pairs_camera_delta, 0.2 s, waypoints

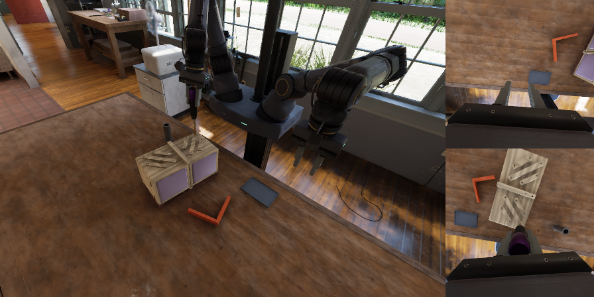R -120 -188 807, -13 85 52, -90 -32 31, 30. L 225 48 544, -5 76 65, -76 -45 47, 36. Base. Camera 725, 5 -76 -65

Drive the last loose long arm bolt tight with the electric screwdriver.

R: position x=+0 y=+3 z=+2 rotation rx=-0.3 ry=+0.1 rz=+0.0 grip=-10 | L: position x=+0 y=+0 z=+0 rotation rx=-0.1 ry=+0.0 rz=-0.1 | base forward=+0 left=+0 turn_left=+0.0
